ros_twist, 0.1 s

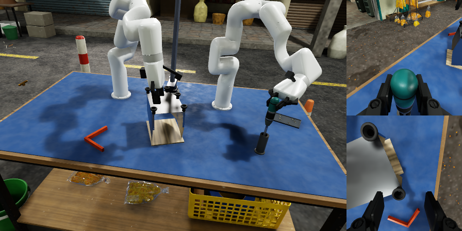R 533 21 275, 0 13 -99, 100 0 0, 62. L 462 503 259, 66 -66 -34, -71 -71 0, 34. Camera 1356 195 705, -84 -11 -53, -15 99 4

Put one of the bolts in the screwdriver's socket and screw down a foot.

right_twist: {linear: {x: 0.071, y: 0.161, z: 0.110}, angular: {x: 0.74, y: -0.02, z: 0.00}}
right_gripper: {position: 0.062}
left_twist: {linear: {x: 0.006, y: -0.003, z: 0.202}, angular: {x: 0.00, y: 0.00, z: 0.00}}
left_gripper: {position: 0.000}
